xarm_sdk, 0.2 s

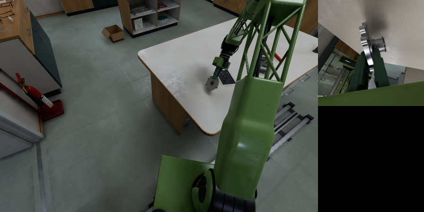R 734 -48 81, -64 21 -74, 31 -81 -50, 12. Base. Head 10 55. Camera 11 207 725, 57 10 -82, 17 -98 0
arm.set_servo_cartesian([733.8, -47.8, 80.8, -145.7, 27.1, 38.0])
arm.set_gripper_position(94)
base.move(0.0, 0.0, 0.0)
head.move(10.0, 54.9)

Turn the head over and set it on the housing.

arm.set_servo_cartesian([738.0, -41.9, 88.6, -155.4, 26.5, 32.8])
arm.set_gripper_position(3)
